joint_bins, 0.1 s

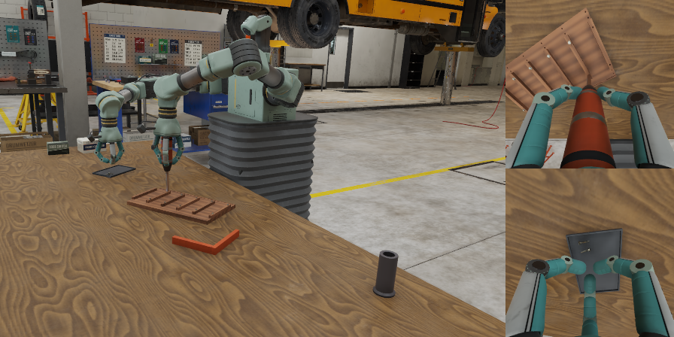R joints 86 24 -96 67 -120 97 -71, 611 -177 45, 0 0 -100, -11 -99 0, 13, tips 0 -15 132, 13 7 132, -13 8 133. L joints 116 29 -129 97 -91 74 -25, 524 184 129, 2 0 -100, 50 -86 1, 25, tips 0 20 145, 17 -10 145, -18 -10 145. Torso joints 290. Base. Camera 1074 1505 502, -54 -80 -27, -83 55 4

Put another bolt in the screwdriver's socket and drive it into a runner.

128 128 128 128 128 128 128 24 128 128 128 128 128 128 128 128 128 128 128 128 128 128 128 128 18 128 128 128 128 128 128 128 128 128 128 128 128 128
